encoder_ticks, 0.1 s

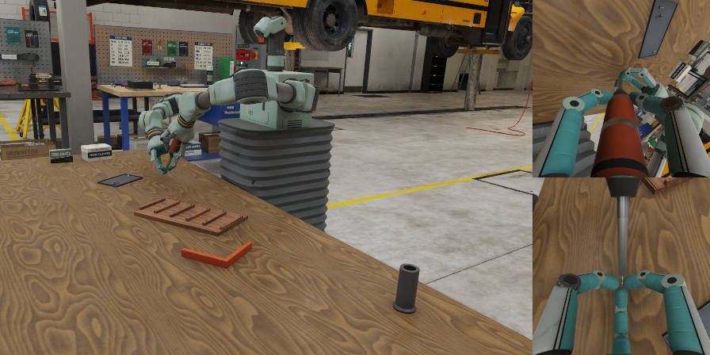R joints 63 53 -78 111 -97 61 -121, 437 -119 42, 0 67 -74, 87 -36 -33, 8, tips 0 -12 132, 11 6 133, -10 6 132. L joints 101 30 -110 115 -92 38 43, 438 -39 145, 2 -64 -76, 88 -34 32, 25, tips 0 21 145, 18 -10 145, -18 -10 145. Torso joints 288. Base. Camera 1074 1505 502, -54 -80 -27, -83 55 4
2764,2655,1158,3311,939,2747,675,8,0,-12,132,11,6,133,-10,6,132,3200,2389,797,3361,1000,2484,2536,25,0,21,145,18,-10,145,-18,-10,145,288,0,0,2048

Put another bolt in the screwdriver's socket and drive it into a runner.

2763,2654,1158,3311,938,2747,675,14,0,-15,133,12,7,133,-13,7,132,3202,2390,798,3362,1002,2485,2535,10,1,-4,130,-19,10,115,19,6,115,288,0,0,2048
